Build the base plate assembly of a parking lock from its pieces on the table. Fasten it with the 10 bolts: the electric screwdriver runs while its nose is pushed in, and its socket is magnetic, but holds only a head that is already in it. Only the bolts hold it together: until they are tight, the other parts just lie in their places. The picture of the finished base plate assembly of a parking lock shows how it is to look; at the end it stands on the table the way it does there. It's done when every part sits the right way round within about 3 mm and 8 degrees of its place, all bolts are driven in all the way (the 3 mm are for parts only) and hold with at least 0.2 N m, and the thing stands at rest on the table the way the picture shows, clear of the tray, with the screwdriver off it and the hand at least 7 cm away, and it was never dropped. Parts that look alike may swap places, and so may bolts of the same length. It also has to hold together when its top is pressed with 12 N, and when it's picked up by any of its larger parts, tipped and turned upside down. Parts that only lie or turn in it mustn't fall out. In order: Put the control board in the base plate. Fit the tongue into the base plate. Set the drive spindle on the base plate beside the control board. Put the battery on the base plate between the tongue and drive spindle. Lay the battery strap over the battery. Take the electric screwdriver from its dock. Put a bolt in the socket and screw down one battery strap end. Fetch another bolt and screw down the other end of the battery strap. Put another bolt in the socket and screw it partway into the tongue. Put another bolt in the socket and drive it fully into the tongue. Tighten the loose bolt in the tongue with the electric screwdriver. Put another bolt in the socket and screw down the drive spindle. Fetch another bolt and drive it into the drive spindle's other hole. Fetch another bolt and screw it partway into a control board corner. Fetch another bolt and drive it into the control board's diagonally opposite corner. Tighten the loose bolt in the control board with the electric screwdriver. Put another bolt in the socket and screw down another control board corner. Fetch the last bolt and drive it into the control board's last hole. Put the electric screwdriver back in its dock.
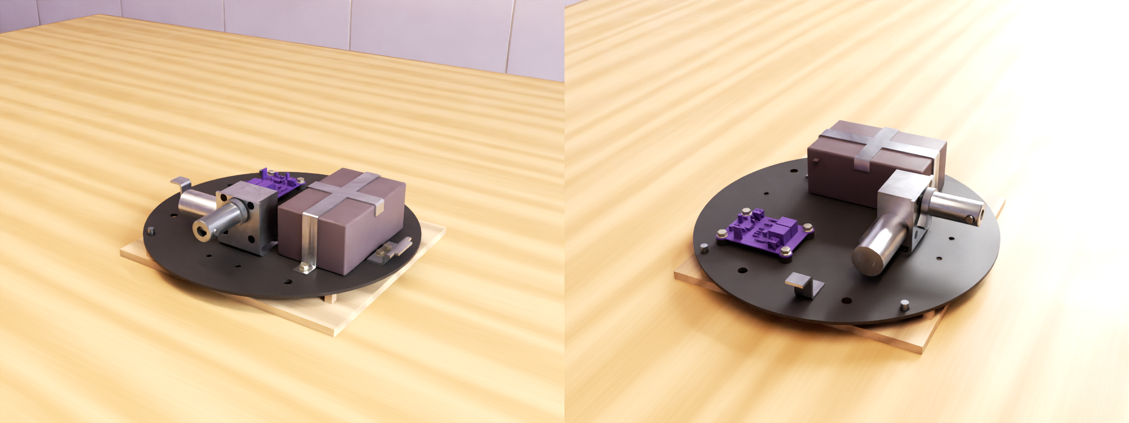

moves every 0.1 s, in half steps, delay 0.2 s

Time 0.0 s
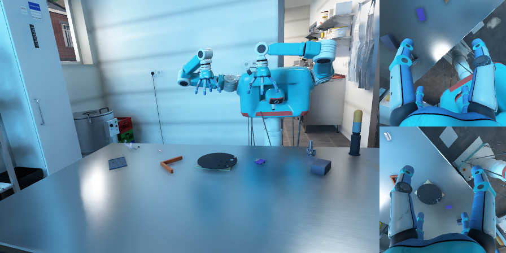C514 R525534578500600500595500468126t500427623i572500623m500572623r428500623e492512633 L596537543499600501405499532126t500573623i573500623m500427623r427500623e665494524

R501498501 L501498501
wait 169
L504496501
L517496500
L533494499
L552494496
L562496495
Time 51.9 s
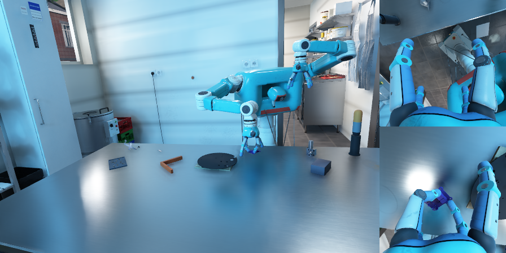C514 R571599506502600494443506582022t500486623i581500619m500521623r418500619e518542561 L656537563499600500402499480126t500573623i573500623m500427623r427500623e725495577

R477468503500544500500
R473486501500552500500
R470494501500556500500
R470496501500556500500
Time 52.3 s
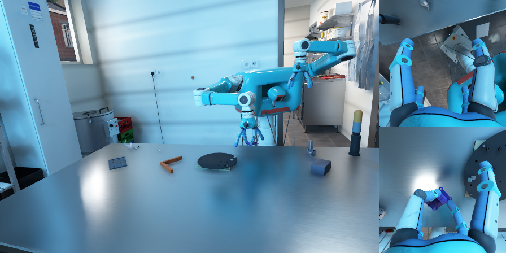C514 R565594506500600494475506597022t500486623i581500619m500521623r418500619e515539562 L656537563499600500402499480126t500573623i573500623m500427623r427500623e725495577

R472498503500556500500
R472498503499556499500
R473496501499554499500
R473496501500554500500e493490507
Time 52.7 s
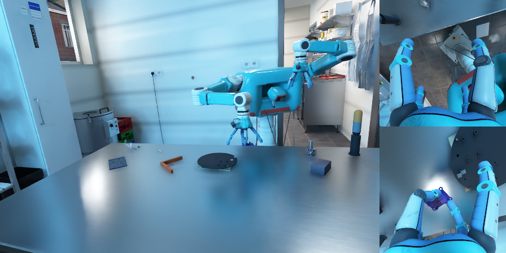C514 R559594506498600494512506599022t500486623i581500619m500521623r418500619e513538565 L656537563499600500402499480126t500573623i573500623m500427623r427500623e725495577

R473496501500556500500
R473496501499556501500
R470498501500556500500
R472496500499556499500
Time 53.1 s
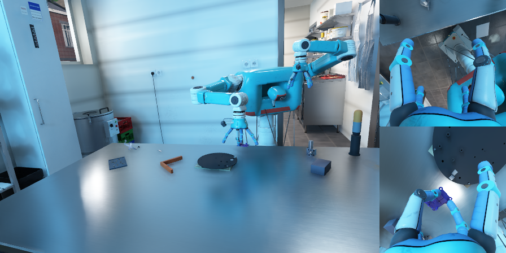C514 R553594506495600495552507585022t500486623i581500619m500521623r418500619e511537566 L656537563499600500402499480126t500573623i573500623m500427623r427500623e725495577

R472496500500556500500
R472496500500554500500
R472496503500554500500
R472496503500556500500
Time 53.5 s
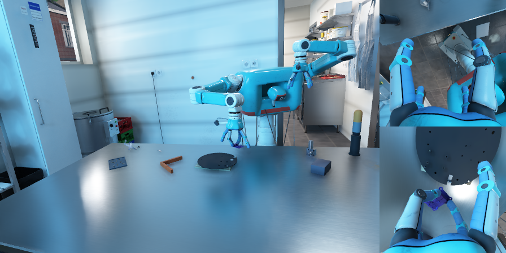C514 R547594505494600497582507556022t500486623i581500619m500521623r418500619e510536568 L656537563499600500402499480126t500573623i573500623m500427623r427500623e725495577

R473496501500556500500
R473496501500554500500
R473496501499554501500
R473498501499556501500
